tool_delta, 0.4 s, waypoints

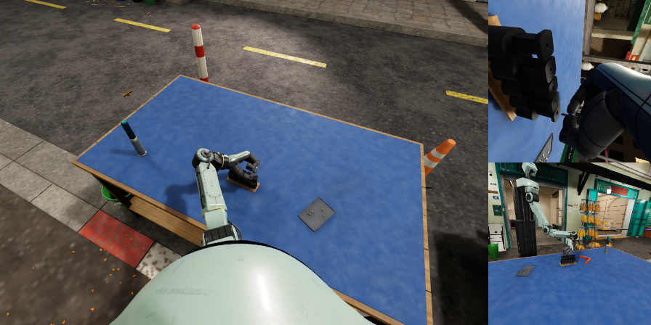R 53 783 531, 73 58 -37, 45 0 89, 0, tips 22 45 129, 25 67 130, 8 52 87, -13 49 78. Base. Camera 890, 0 79 61, 100 0 0

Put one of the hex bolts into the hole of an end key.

R502500502500500500500t501501499i500498499m500500500r500500500 B500500500
